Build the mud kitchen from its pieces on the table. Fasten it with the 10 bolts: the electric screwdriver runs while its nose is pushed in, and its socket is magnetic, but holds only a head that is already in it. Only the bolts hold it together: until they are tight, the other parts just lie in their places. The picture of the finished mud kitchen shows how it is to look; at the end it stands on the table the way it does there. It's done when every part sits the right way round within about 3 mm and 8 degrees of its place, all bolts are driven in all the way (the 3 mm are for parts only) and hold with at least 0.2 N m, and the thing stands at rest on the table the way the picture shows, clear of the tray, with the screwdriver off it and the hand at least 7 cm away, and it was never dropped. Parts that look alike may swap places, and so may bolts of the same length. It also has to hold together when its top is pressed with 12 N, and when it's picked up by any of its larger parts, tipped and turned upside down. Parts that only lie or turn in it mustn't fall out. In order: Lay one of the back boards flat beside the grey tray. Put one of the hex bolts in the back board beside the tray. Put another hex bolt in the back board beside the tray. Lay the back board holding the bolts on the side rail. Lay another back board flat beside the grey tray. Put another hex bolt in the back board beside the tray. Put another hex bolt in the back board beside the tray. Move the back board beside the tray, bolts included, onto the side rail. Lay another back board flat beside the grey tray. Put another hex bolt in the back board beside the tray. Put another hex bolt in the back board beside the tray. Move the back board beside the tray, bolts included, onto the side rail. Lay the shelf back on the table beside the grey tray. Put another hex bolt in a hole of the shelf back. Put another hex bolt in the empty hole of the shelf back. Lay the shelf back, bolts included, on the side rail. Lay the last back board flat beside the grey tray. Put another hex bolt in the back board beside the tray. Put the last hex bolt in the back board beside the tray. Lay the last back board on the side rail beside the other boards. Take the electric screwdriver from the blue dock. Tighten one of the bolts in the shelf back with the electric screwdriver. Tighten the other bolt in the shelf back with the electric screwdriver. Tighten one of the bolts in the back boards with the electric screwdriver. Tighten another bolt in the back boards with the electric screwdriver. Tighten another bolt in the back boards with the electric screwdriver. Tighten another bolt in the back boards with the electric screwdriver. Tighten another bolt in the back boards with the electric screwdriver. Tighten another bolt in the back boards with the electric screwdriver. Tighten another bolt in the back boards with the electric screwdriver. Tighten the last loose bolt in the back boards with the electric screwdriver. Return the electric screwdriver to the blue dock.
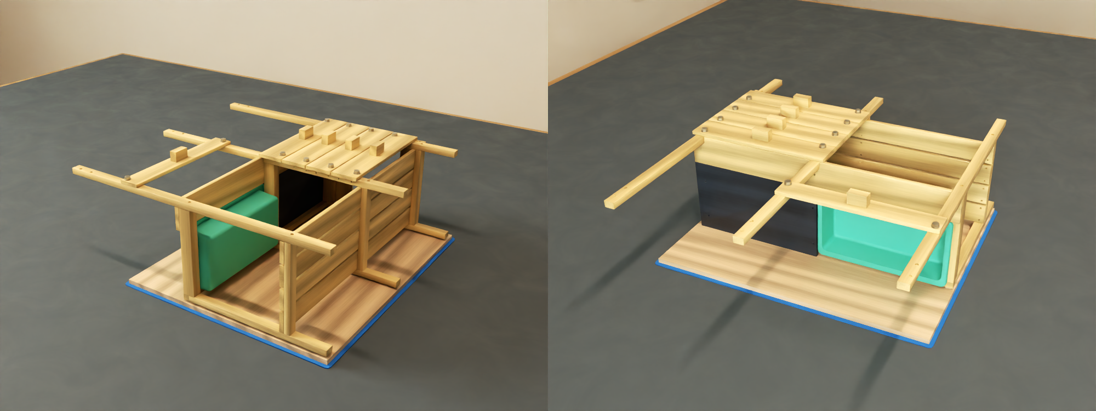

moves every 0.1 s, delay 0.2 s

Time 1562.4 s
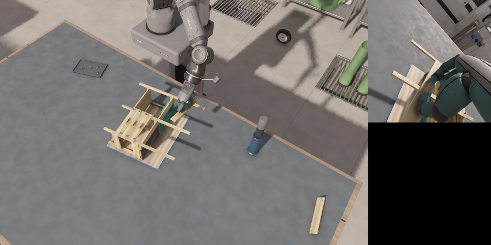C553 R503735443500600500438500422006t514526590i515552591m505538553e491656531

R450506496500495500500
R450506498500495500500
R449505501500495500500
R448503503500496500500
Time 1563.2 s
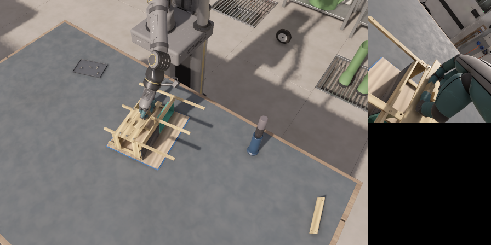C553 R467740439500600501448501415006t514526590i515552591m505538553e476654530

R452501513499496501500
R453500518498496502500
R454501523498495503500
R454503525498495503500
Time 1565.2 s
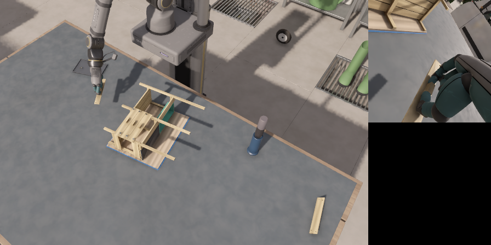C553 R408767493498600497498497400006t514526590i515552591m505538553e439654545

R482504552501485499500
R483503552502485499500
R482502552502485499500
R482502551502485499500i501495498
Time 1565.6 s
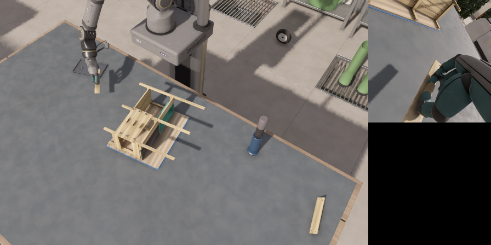C553 R401770511499600498517498402006t514526590i515552591m505538553e433657549

R482503551501485500500
R483503550501485500500
R484502551501485500500
R485501552501485499500
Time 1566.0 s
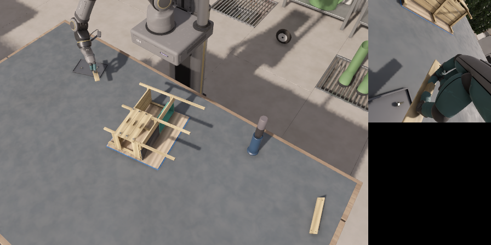C553 R395770528500600499534499406006t514526590i515552591m505538553e427660554

R486500552501485499500
R485501550501486500500t501505499
R485501549500485500500
R484503549500485500500
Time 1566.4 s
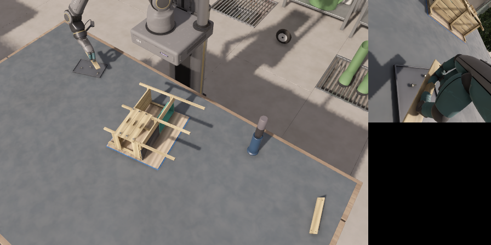C553 R388771549500600500553500415006t514526590i515552591m505538553e421665559

R486507550501485500500
R487511550501486500500
R490512541501488500500
R493511530501491500500
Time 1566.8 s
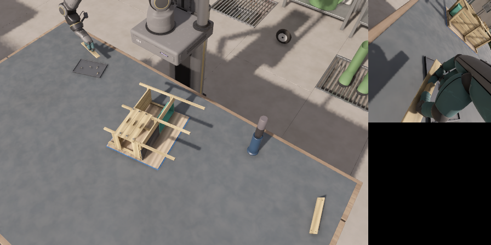C553 R382772567500600500568500427006t514526590i515552591m505538553e416672565

R496507516
hold
hold
R500500500500500501500
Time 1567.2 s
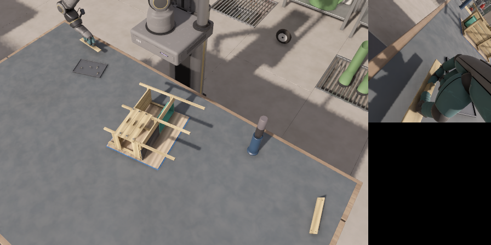C553 R379776579501600500577500436006t514526590i515552591m505538553e412680569

hold
hold
Rt500505498
hold
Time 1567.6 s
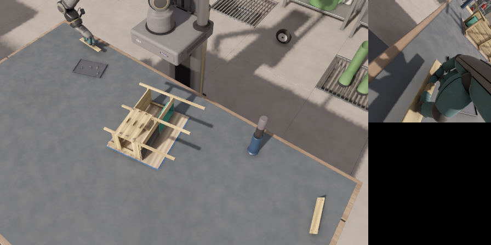C553 R378777580500600500577500436006t514526590i515552591m505538553e412680570

hold
hold
hold
Rt501505498
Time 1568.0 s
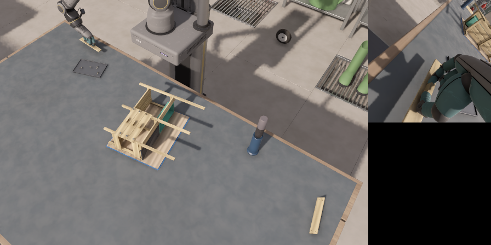C553 R378777580500600500577501436006t514526590i515552591m505538553e412680570

hold
hold
R500501499
R499504499
R499508498500501500500
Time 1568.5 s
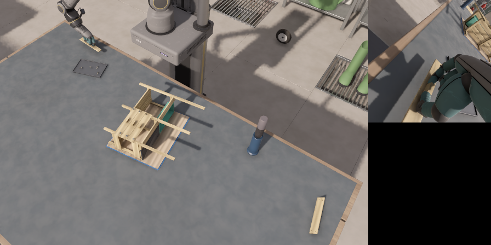C553 R378777580500600500577501436006t514526590i515552591m505538553e412680569

R499510498
R499510498
R499508499
R500506499
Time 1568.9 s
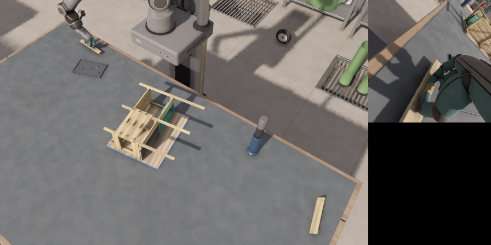C553 R378780579500600500576500435006t514526590i515552591m505538553e411681570

R500504499
R501503499
hold
hold
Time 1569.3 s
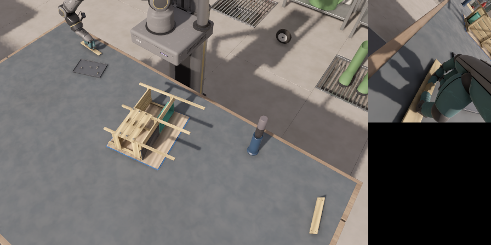C553 R378782579500600500576500435006t514526590i515552591m505538553e410683570

R500500500t500504499i500497499
Rt500501500i500499500
Rt500499500i500501500
Rt500498500i500501500
Rt500498500i500502500
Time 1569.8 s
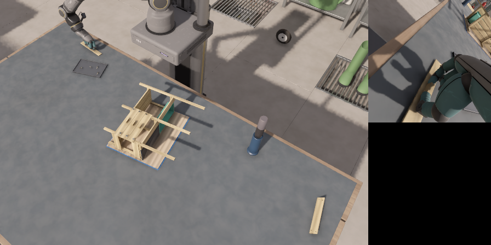C553 R378782579500600500576501435006t514526590i515552591m505538553e410684570

Rt500497501i500502500
Rt499495500i499505500m500500502
Rt500496500i499505500m500499505
Rm500498506
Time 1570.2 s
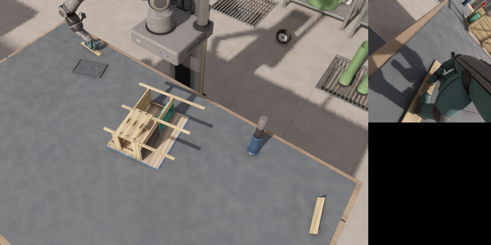C553 R378782579500600500576501435011t514523591i515555591m505538553e410684570

Rm500499506
R500499500i500501500m500500504
R500495499m500501503
R500490499
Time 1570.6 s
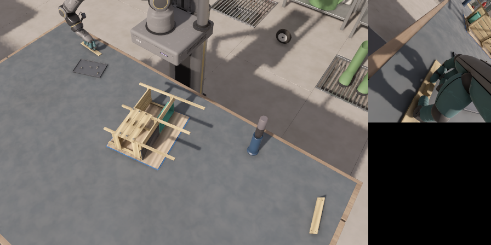C553 R378782579500600500576501435016t514519591i514559591m505536560e410684570

R500484499m500500501
R500480499
R499481499
R499485499
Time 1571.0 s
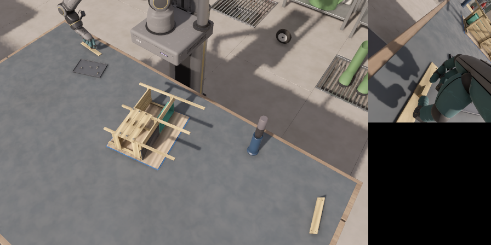C553 R378779579500600500576501435016t514519591i514560591m505537562e411681569

R500491500
R500496500
hold
hold
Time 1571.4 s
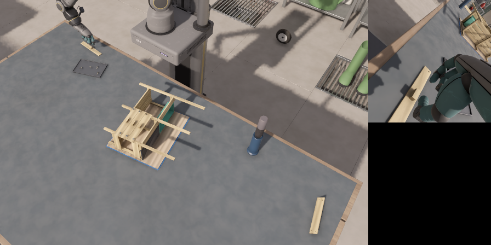C553 R378773579499600500576501435016t514519591i514560591m505537562e412678569

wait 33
Ri500499500
R499499498501502500500
R498498494501505500500t500502500
R497497489501510499500t500503499i500498499
R496495485501514498500t501506498i501495498m500500498
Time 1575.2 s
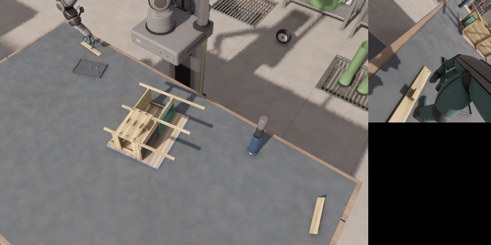C553 R378773578500600501575501434016t514519591i514559591m505537562e413678569

R495494482501516497500t501510497i502491497m500500497
R494494480502517497500t501512496i502490496
R494494479501517497500t501510497i501491497m500500497
R493493479501518497500t501507498m500500497e503493498
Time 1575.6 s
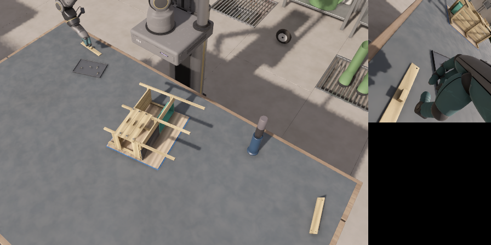C553 R377772574502600502565500424008t515525589i515554590m505537560e413676567

R493492480501518497500t500501500i500499501
R494492481501518497500t499491504i498506505m500500505
R494492481501517496500t499491504m500500503
R493491481501517496500t499494503i499504503
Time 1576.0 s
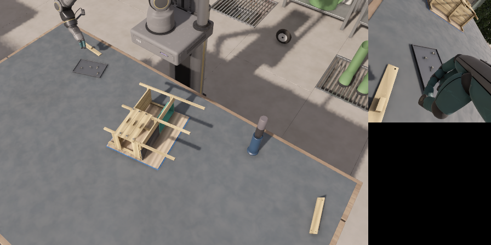C553 R374769566507600503544500410000t515534587i516547588m505536557e414674566

R492491480501517497500t500498501m500500502
R493492480500518497500m500500502
R494492480500518497500
R494492480500517496500
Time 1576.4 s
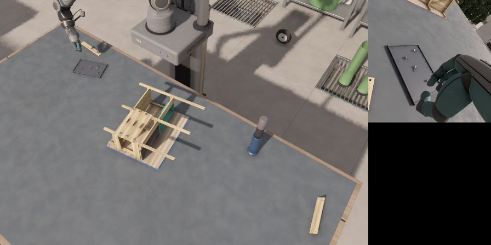C553 R372766559512599503523500403005t514527590i515552592m505536561e416672564

R494493483500514497500
R495496488500510498500
R496498494500506499500
R498499497
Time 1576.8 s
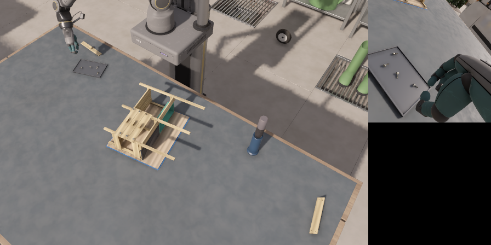C553 R371764552517598500503500400005t515527590i515552592m505536562e418669561

hold
hold
hold
hold
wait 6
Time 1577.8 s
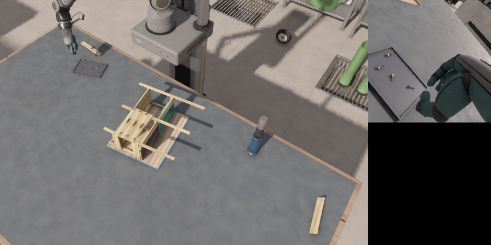C553 R370763551518598500499500400005t515527590i515552592m505536562e418669561

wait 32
R501501499500502500500
R503502497500505500500
R505504494500510501500
R507506491500515501500
R508507490500518502500
R509508489500520502500
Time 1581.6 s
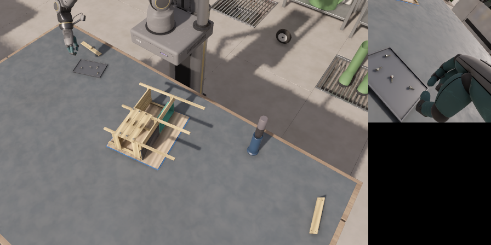C553 R371764550517598499494500400005t515527590i515552592m505536562e419668561

R510508490500520502500
R511508490500520501500
R510507490500520501500
R510507490500520501500
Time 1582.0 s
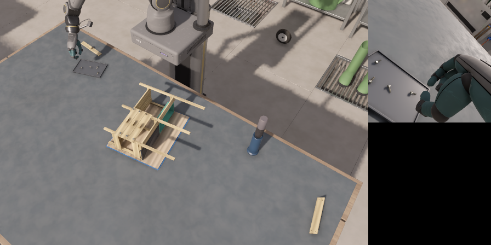C553 R374767546514599494470499405005t515527590i515552592m505536562e422663559

R510507491500521502500
R509508490500521502500
R510508490500520502500
R511508491500520501500
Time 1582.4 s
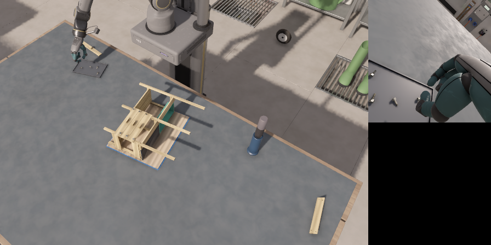C553 R378770543511599491446498416005t515527590i515552592m505536562e426659559

R515506493500520501500
R521504495501521501500
R527505498503519501500
R531506501504517500500
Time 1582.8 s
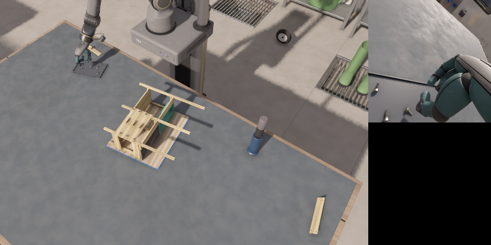C553 R382773540506599488426497433005t515527590i515552592m505536562e429657557

R527509501503513499500
R518510497502509499500
R509510493
R503508492
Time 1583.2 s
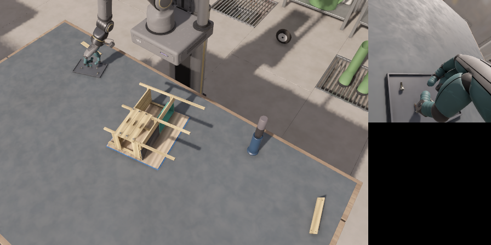C553 R393775540504600491413499450005t515527590i515552592m505536562e434655551

R501506494
hold
hold
hold
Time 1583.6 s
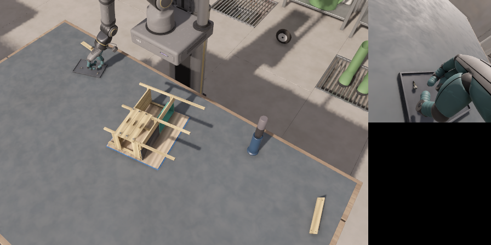C553 R395778538504600492411500454005t515527590i515552592m505536562e434657547

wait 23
R500502497
R501506494
R502508491
R503508491
R502507493
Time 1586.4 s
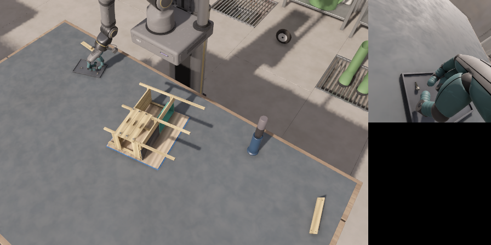C553 R395779537504600492411500454005t515527590i515552592m505536562e434658546

R501507497
R500505499
R499503500
R499502500
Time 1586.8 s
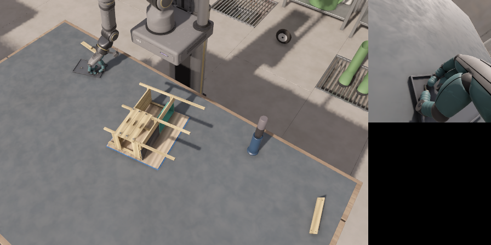C553 R396782534504600492411500454005t515527590i515552592m505536562e433660543

hold
R500502500
Ri500501500
hold
Rt500500501
R499502500
hold
Rt500501500i500499500
R500502500t500503499i500496499m500500499
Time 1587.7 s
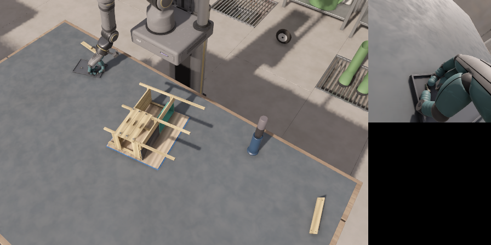C553 R396783534504600492411500454005t515527590i515552591m505536562e433661543

Rt501506498i501494498m500500497
Ri501495498
Rt501505498i501496498m500500497
Rm500500497
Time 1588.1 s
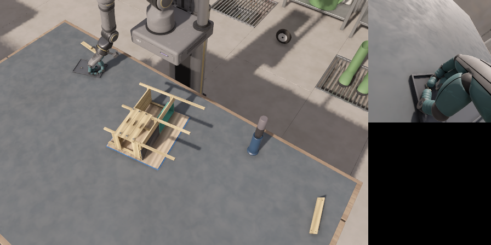C553 R396783534504600492411500454000t515530589i516548590m505536560e433661543

Ri500498500
Rt500502500m500500497
Rt500503500i500497500
Rm500500497
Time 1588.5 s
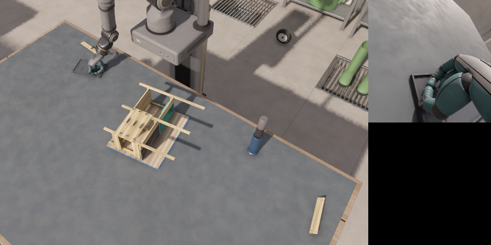C553 R396783534504600492411500454000t515533588i516546589m505536557e432661543

Rt501504499i501496499
Rm500501498
hold
Rm500501499
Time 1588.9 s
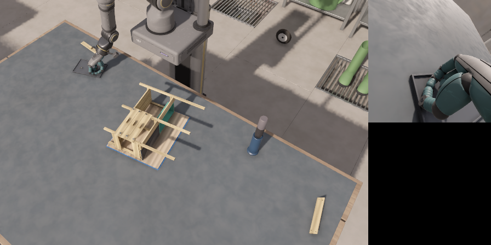C553 R396783534504600492411500454000t515534589i516545590m505536554e432661543

hold
R500499500t500503499i500497499
R499496500i500498499
R499492501t500502499
R499490501
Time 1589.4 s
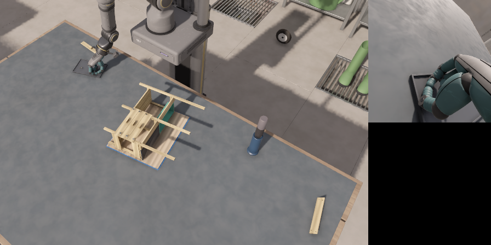C553 R396783534504600492411500454000t515534589i516545590m505538553e433661543

R500492501m500500501
R500495500i500498499
Rm500500502
hold
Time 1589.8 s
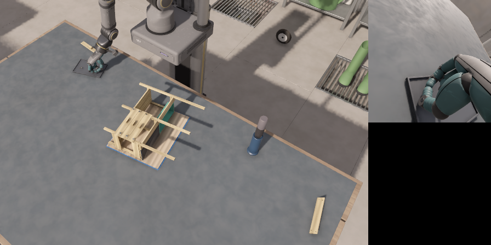C553 R396780535504600492411500454000t515534589i516545591m505538553e434659545

Rt500502500
hold
hold
hold
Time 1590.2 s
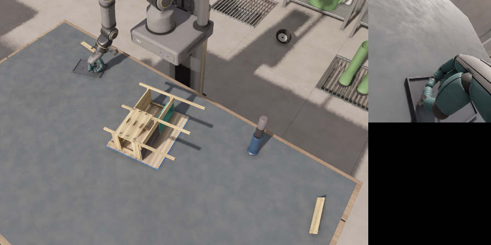C553 R396780535504600492411500454000t515534589i516545591m505538555e434658545

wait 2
R499500500m500500501
R498499502500498500500
R496497505500495500500
R492495511500489500500
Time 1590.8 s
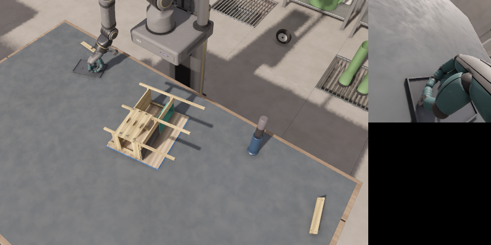C553 R396780535504600492412500453000t515534590i516545591m505538555e434658545

R489493516500485500500
R487493520500482500500
R487495521500481500500
R487497521500480500500
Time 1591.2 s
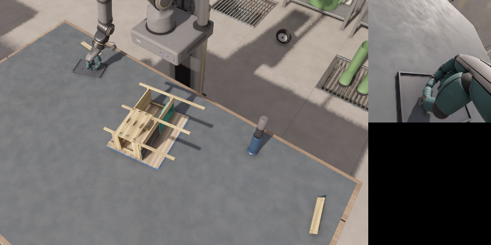C553 R393778539505600492419499441000t515534590i516545591m505538555e432657550

R487499521500480499500
R488499520500480499500
R489499520500480500500
R490501520500480500500
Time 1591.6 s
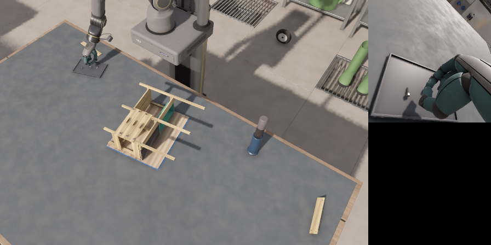C553 R388777545506600494434499425000t515534590i516545591m505538555e427658558

R491502522500481500500
R492504523500481500500
R492506523500481500500
R492507522500481500500
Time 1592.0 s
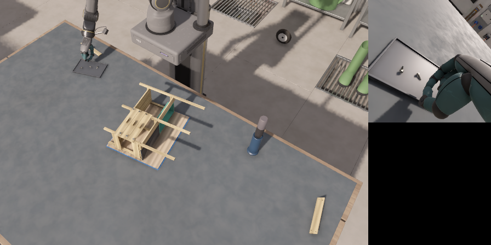C553 R384777554508600496457499410000t515534590i516545591m505538555e422662562

R493507520500483499500
R495508515501488499500
R497509509501493500500
R499508503
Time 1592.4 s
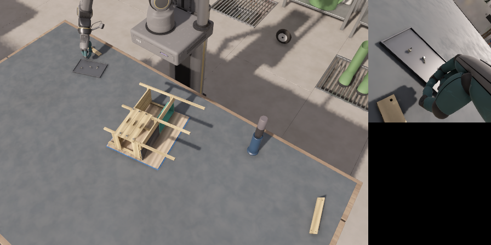C553 R381780562509600497479499402000t515534590i516545591m505538555e417669564

R499506501
R500504499
R500503499500500500500
hold
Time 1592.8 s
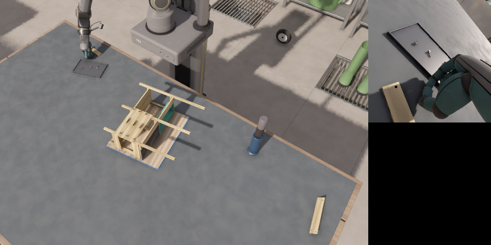C553 R380783563509600498483500401000t515534590i516545591m505538555e415672565

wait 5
Rt500501500i500499500
Rt500499500i500501500
hold
Rt500498500i500502500
